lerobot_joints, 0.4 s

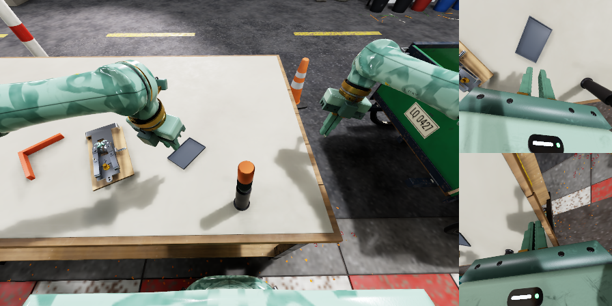R joints 89 46 -84 72 131 -107 72, 557 -306 98, -16 19 -97, -22 -96 -15, 2. L joints 92 44 -87 118 104 -101 84, 479 152 137, 20 -6 -98, -38 -92 -2, 14. Torso joints 260. Base. Camera 172 -1 524, 58 -1 -81, -1 -100 0
{"right_j1.pos": 88.5, "right_j2.pos": 46.1, "right_j3.pos": -83.8, "right_j4.pos": 72.3, "right_j5.pos": 130.9, "right_j6.pos": -107.2, "right_j7.pos": 71.7, "right_grip.pos": 2, "left_j1.pos": 92.3, "left_j2.pos": 43.6, "left_j3.pos": -87.3, "left_j4.pos": 118.2, "left_j5.pos": 103.6, "left_j6.pos": -100.6, "left_j7.pos": 83.7, "left_grip.pos": 12, "t1.pos": 260.4, "forward.pos": 0.0, "left.pos": 0.0, "turn_left.pos": 0.0}

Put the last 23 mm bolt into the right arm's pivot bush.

{"right_j1.pos": 86.8, "right_j2.pos": 40.4, "right_j3.pos": -84.3, "right_j4.pos": 73.6, "right_j5.pos": 139.5, "right_j6.pos": -102.4, "right_j7.pos": 85.7, "right_grip.pos": 0, "left_j1.pos": 89.7, "left_j2.pos": 41.6, "left_j3.pos": -84.7, "left_j4.pos": 125.7, "left_j5.pos": 93.0, "left_j6.pos": -97.3, "left_j7.pos": 72.0, "left_grip.pos": 12, "t1.pos": 260.4, "forward.pos": 0.0, "left.pos": -0.1, "turn_left.pos": 0.0}
